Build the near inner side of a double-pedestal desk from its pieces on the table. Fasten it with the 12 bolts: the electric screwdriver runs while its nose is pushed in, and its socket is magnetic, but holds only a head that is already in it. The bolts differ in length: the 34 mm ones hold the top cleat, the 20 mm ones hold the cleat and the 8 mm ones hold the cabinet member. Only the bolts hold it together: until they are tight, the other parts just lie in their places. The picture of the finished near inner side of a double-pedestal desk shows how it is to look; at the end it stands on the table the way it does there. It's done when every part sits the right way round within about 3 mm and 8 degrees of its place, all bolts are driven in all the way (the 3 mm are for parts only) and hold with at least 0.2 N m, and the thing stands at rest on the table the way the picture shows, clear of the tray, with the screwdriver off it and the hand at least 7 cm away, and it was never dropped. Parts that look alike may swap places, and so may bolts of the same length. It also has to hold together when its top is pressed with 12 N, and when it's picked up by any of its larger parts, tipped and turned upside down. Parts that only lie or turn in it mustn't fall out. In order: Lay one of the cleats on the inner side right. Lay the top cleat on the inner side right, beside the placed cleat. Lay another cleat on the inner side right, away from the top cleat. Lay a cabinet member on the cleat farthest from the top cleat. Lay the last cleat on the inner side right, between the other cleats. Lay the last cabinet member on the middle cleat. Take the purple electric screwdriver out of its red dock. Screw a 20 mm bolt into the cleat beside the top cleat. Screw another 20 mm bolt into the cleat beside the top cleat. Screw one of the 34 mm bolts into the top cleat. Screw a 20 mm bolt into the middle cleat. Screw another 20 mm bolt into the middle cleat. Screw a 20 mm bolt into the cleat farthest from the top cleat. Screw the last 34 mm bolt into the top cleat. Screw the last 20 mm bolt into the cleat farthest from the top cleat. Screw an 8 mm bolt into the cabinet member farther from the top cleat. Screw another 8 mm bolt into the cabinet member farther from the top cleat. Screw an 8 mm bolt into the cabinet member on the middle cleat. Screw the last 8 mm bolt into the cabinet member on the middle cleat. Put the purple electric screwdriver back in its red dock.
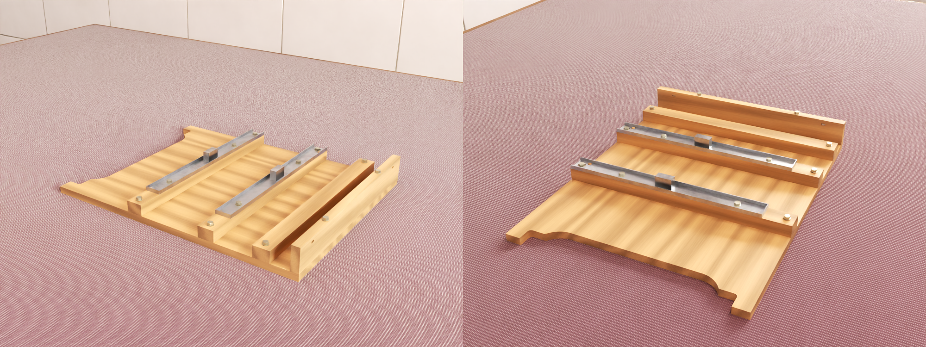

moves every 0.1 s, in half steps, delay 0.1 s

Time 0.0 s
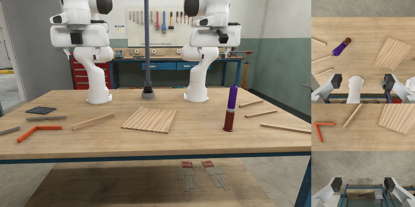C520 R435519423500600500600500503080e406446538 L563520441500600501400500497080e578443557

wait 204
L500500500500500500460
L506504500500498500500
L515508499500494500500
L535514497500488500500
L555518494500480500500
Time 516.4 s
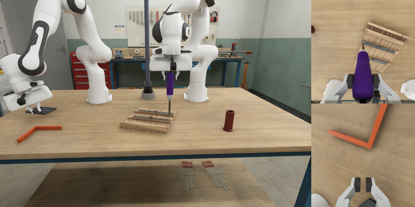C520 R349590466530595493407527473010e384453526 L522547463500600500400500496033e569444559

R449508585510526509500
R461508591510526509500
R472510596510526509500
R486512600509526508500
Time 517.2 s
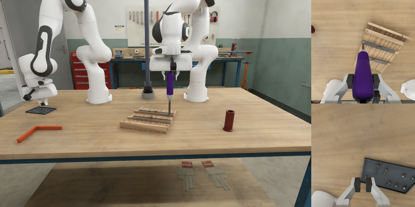C520 R337594505516599497402517513010e382448538 L522547463500600500400500496033e569444559

R509526563506516504500
R507524538505510502500
R504522518
R502516506
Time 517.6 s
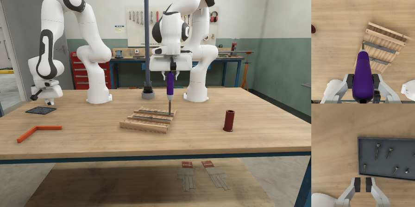C520 R338599517513599498404513525010e380449537 L522547463501600500400501497033e569444559

hold
hold
R500500500
hold
hold
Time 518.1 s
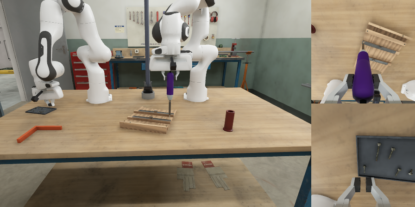C520 R339600517513599499404513524010e379450536 L522547463501600500400501496033e569444559

hold
hold
hold
hold
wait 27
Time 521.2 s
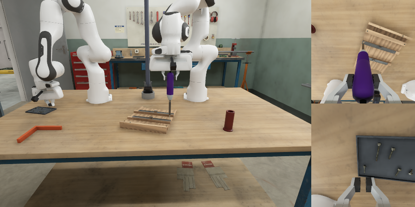C520 R339600517513599499404513524010e379450536 L522547463501600500400501496033e569444559

hold
hold
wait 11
R500502500 L498498501
R500506500 L496500499
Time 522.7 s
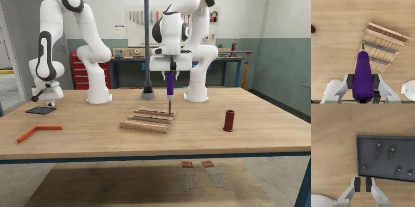C520 R339600517513599499404513524010e379450536 L522547463501600500400501496033e569444559

R500512500 L496502499
R500516500500502500500 L498506501
R500518500 L498508501
R500516500 L498510501
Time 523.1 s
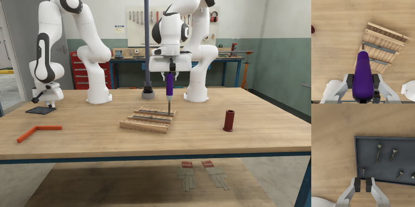C520 R339603517513599499404513525010e377452532 L521549463500600500400500496033e569444558

R500514500 L500510500
R499510498 L501510502
R498508501 L500508500
L500506500
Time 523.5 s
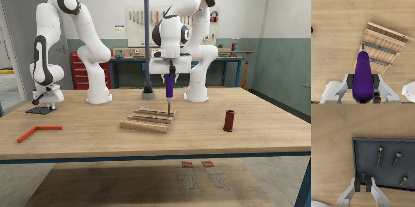C520 R338606517513599499404513525010e375454529 L521551463501600500400501496033e570444556

R496502501
R496500501 L500502500
R496500501501500502500
R498500501
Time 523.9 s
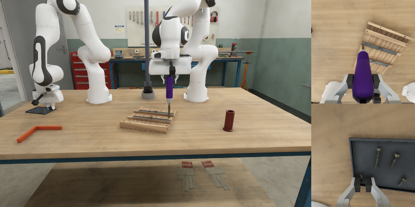C520 R338606517513599499404513525010e375454529 L521552463501600500400501496033e570444555

R500502500502500506500
R500502500503500509500
R500502500502500512500
R500502500503500514500
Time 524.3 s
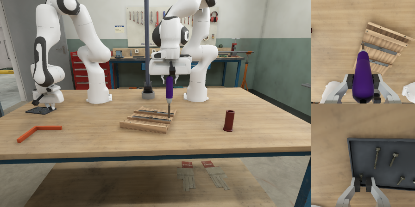C520 R338606518507600500403506525010e375455528 L521552463501600500400501497033e570444555

R500504500504500511500
R500502500503500509500
R500502500
R500502500501500502490
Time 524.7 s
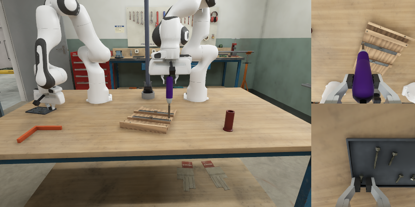C520 R338606518500600502403499525010e375456526 L521552463501600500400501497033e570444555

hold
R500500500
hold
hold
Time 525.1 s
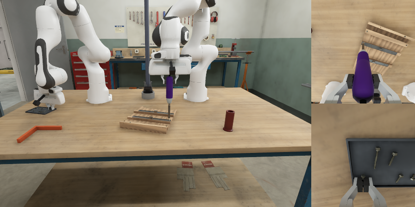C520 R337606518500600502403499525002e375456526 L521552463501600500400501496033e570444555

hold
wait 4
Re518502483
hold
hold
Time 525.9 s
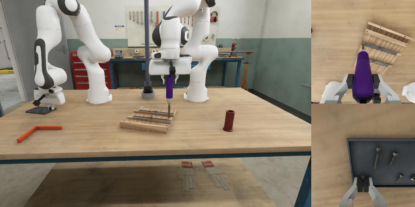C520 R337606518500600502403499525002e377456524 L521552463501600500400501496033e570444555

L500498500
hold
hold
hold
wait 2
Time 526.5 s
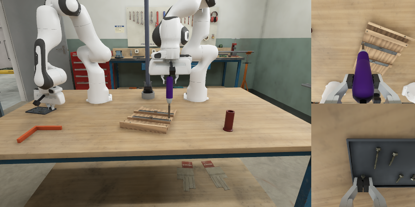C520 R338606518500600502403499525002e377456523 L521552463501600500400501496033e570444555

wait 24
R500498500 L500500500
R500494500
R500486500 L500504500
R499478498 L500508500
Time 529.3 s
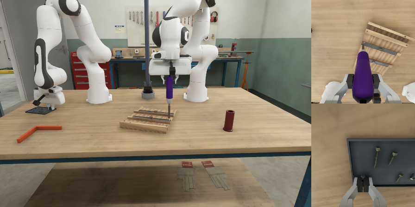C520 R338606517500600502403499525002e378455525 L521552463501600500400501496033e570444555

R502468487499494498500 L500510500
R504460469497488497500 L500510500
R510460450496482493500e543474534 L500508500
R517464431495476491500 L500508500
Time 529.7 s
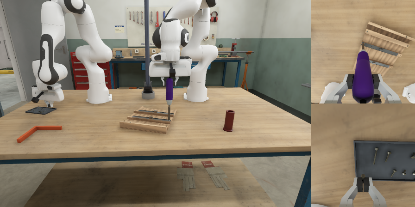C520 R338599513502600501402501520002e386450532 L521555463501600500400501496033e570444553

R523468418494472489500 L500508500
R532470413492470488500 L501510502
R540472412491468486500
R547472414489468487500 L501508502
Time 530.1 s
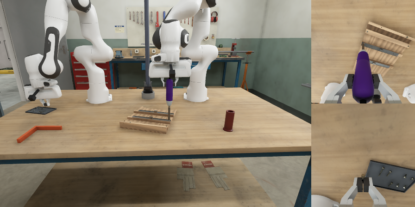C520 R344592496510599498401510499002e389448536 L521555463501600500400501496033e570445553

R556478417489470487500
R565484419489470487500
R573492422489470487500 L500508500
R578496431489470487500
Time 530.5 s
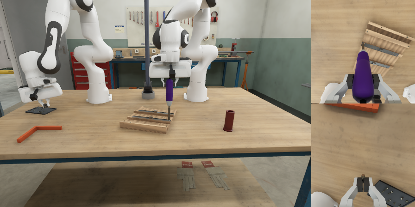C520 R354589481519598495404517479002e391447535 L521555463501600500400501496033e570445553

R583494440489470485500
R589490446487470486500
R592488447487472486500 L501508502
R593490451487472486500
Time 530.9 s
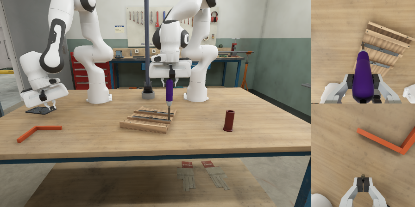C520 R371587468530595492413524457002e395448533 L521556463501600501400501496033e570445552

R593494456487472486500
R596496461487474486500 L501508502
R601496468487474486500
R601494474487474486500 L500510500
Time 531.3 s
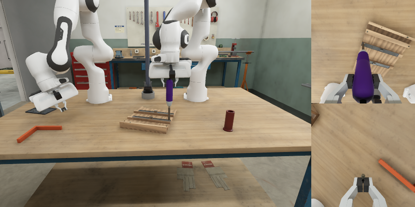C520 R394585457542590491428527436002e400449530 L521556463501600500400501496033e570445552

R603494480486474484500
R604494482486474484500 L501510502
R603494486486474484500
R602492488485476482500
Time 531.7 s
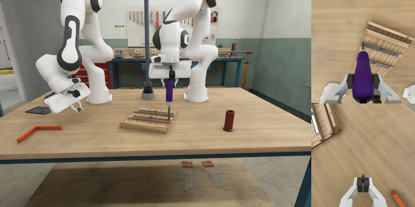C520 R413584454552585491443527422002e403450528 L521556463501600500400501496033e570445552

R601492493483476482500
R602492501483476482500
R603492509483476482500
R599494517483476482500
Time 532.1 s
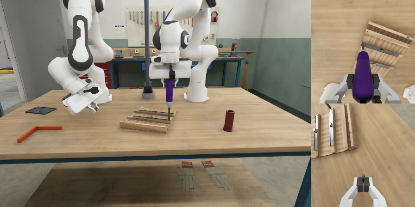C520 R437583453564576493464522409002e409451527 L521556463501600500400501496033e570445552

R598500526483476481500 L500508500
R596506535482476479500
R592508540482478479500e528510490 L500508500
R588508542482478479500
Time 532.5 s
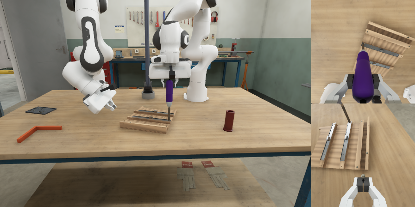C520 R456583457574567496481515403002e412452525 L521556463501600500400501496033e570445552

R581504540483478481500
R572502539485480482500 L500510500
R555496532489486485500
R537496523494492489500
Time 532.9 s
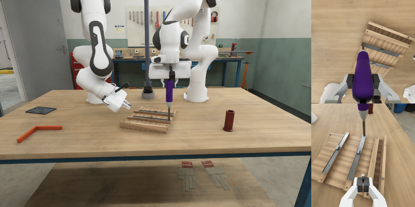C520 R473583466583556500498504400002e417454524 L521557463501600501400501496033e570445551

R519498513496496493500
R506500506
L501510502
hold
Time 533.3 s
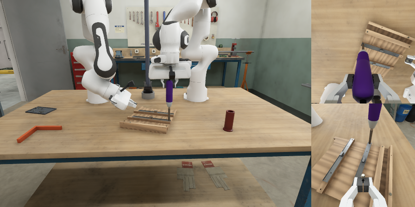C520 R478583469586551502502500400002e418455524 L521557462501600501400501496033e570445551

hold
R500500500 L501510502
hold
hold
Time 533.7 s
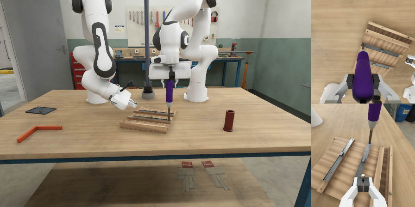C520 R478583469586551502502500400002e418454524 L521557463501600501400501496033e570445551

hold
hold
hold
hold
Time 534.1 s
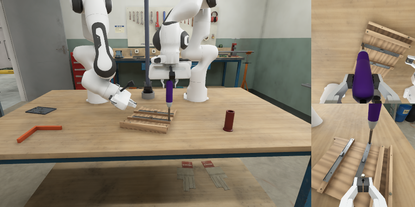C520 R478583469586551502502500400002e418454524 L521557463501600500400501496033e570445551

hold
hold
hold
hold
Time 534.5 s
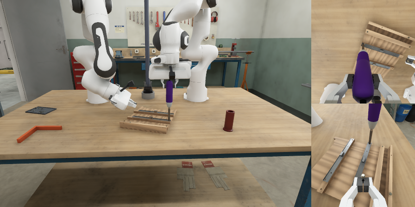C520 R478583469586551502502500400002e418454524 L521557463501600500400501496033e570445551

hold
hold
hold
hold
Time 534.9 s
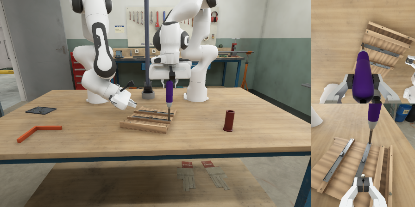C520 R478583469586551502502500400002e418454524 L521557463501600500400501496033e570445551

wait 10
L501506502
L501504502
L501500502499500503500
L506498504500500506500
L515498507498502511500
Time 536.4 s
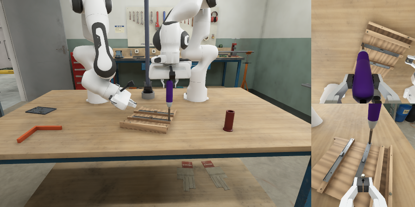C520 R478583469586551502502500400002e418454524 L521557463501600500400501496033e570445552

L525502511496500518500
L534504514493500523500
L541506516493500530500
L546508516491500530500
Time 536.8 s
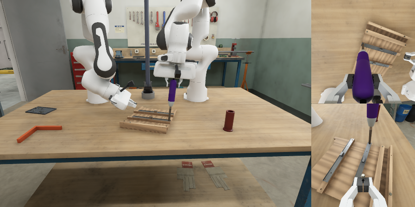C520 R478583469586551502502500400002e418454524 L527557465485599495401485498033e570443561

L548514515492500532500
L548516515492500532500
L543516515493498528500
L536514513495498523500
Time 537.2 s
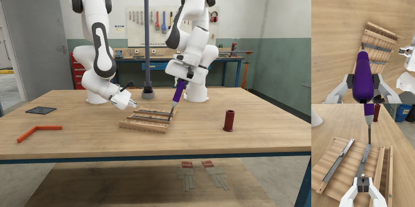C520 R478583469586551502502500400002e418454524 L537559468462592488408462500034e572443565

L529506511497500516500
L522492507499500511500
L506476506
L488462502503500501500
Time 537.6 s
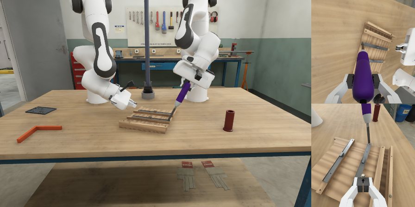C520 R478583469586551502502500400002e418454524 L542560470452587486412452500033e574442568

L460454501504502499500
L432448500506502498500
L415448499506502498500
L409450499506504498500
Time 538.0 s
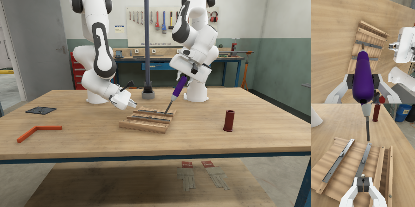C520 R478583469586551502502500400002e418454524 L532550470454588490411453499033e572443573

L407452500508504497500
L406450503508502497500
L413450504506502498500
L421454504506502500500
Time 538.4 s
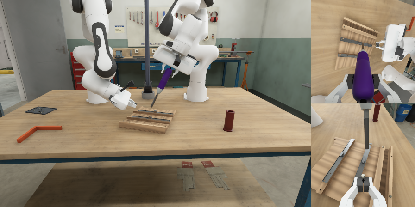C520 R478583469586551502502500400002e418454524 L515542470456590495410456498033e571443573

L437462500506502500500
L456472500
L475482500
hold
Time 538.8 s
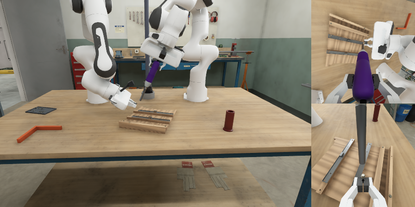C520 R478583469586551502502500400002e418454524 L502534471458591499409458497033e570443571

hold
hold
hold
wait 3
L499498498502500499500
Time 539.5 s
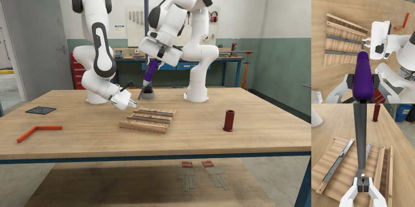C520 R478583469586551502502500400002e418454524 L500533471457590498410457497033e570443571

hold
hold
hold
hold
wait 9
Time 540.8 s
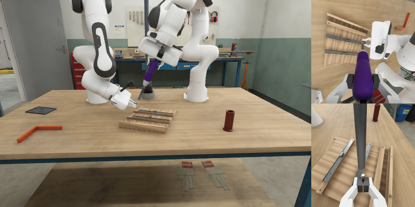C520 R478583469586551502502500400002e418454524 L500533471458591499409458497033e569443570

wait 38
R500500500500498500505
R500498500
R502496499
R504490501
R506488504
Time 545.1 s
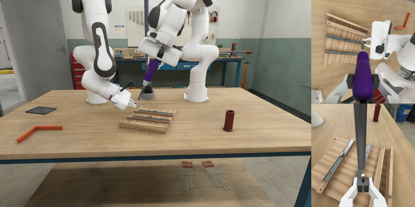C520 R479582469586551503503500400002e418454524 L500533471458591499409458497033e569443570

R508486504
R507486502
R506484500
R504486501
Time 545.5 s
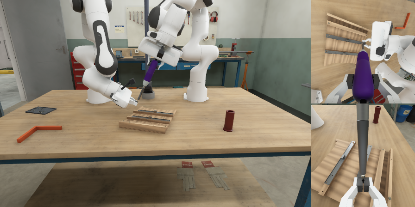C520 R480579470586551502503500400002e417453527 L500533471458591499409458497033e569443570

R506488500
R506490500
R506488500
R506488500
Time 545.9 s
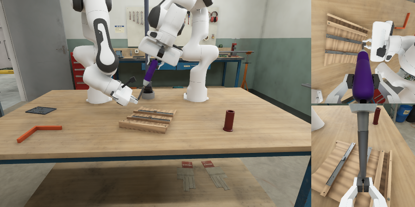C520 R481578470586552502503500400002e417452528 L500533470458591499409458497033e570443571

R506490500
hold
hold
hold
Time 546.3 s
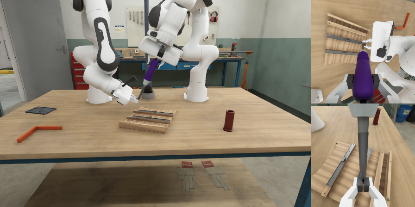C520 R481577470586552502503500400002e417452529 L501532470458591499409458497033e570443571

hold
R502498499
R500500500
R500502500
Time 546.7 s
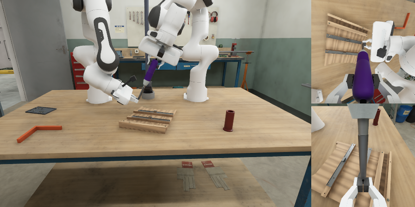C520 R481577470586551502503500400001e417452529 L501532470458591499409458497033e570443571

R500502500
R500502500
hold
hold
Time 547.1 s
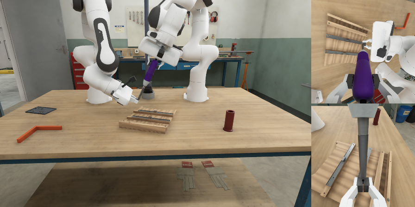C520 R481577470586551503503500400001e417452528 L500533471458591499409458497033e569443571

hold
hold
Re490500495
hold
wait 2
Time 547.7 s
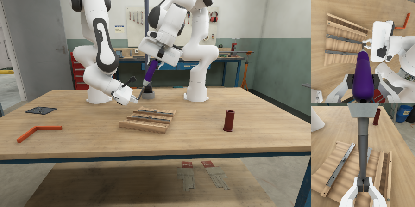C520 R481577470586551503503500400001e416452527 L500533471458591499409458497033e569443571

hold
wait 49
R500500500500500500514
R500500500500500500508
hold
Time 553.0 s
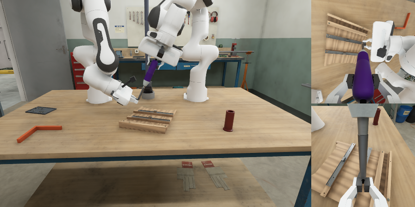C520 R481577470586551503503500400015e416452527 L500533471458591499409458497033e569443570

hold
hold
L500498500
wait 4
R498498501
R491494499
